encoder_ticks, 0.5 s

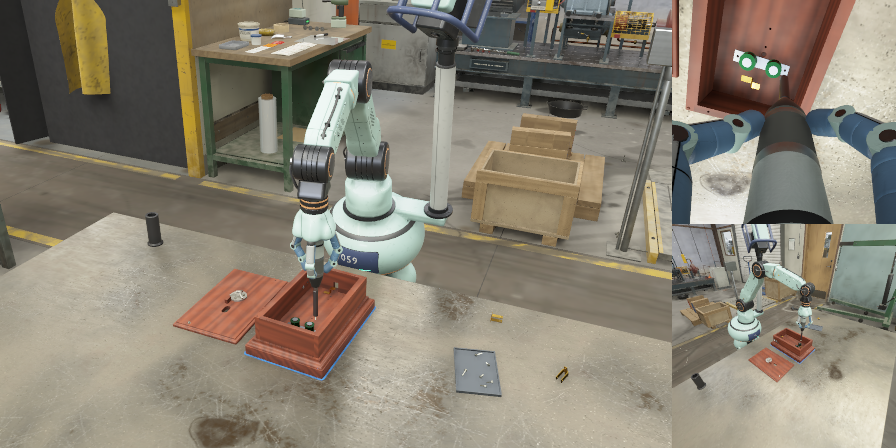R joints -9 23 77 -2 70 -65, 528 88 218, -2 0 -100, 26 96 0, 29, tips 0 -23 145, 21 13 145, -17 9 143. Torso joints 180. Base. Camera 1561 565 907, -82 -34 -45, -39 92 2
1941,2310,2924,2030,2844,1310,29,0,-23,145,21,13,145,-17,9,143,180,0,0,2048

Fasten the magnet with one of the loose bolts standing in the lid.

1939,2323,2925,2035,2826,1310,14,0,-7,137,-2,-2,132,1,0,132,180,0,0,2048
